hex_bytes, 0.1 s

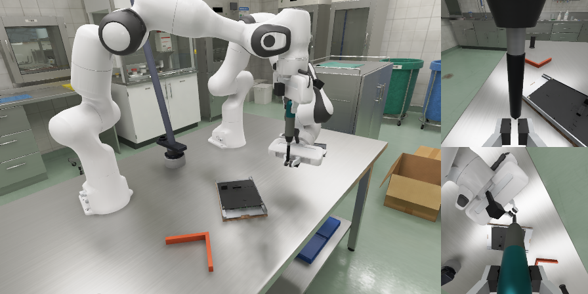R 215 242 834, 0 100 1, 23 1 -97, 31. L 226 455 846, -54 23 -81, -83 0 56, 8. Camera 585, -2 41 91, 100 5 0

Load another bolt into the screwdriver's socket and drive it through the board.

7D27EC7DA800800800FF47FD8067C6800800800E3E
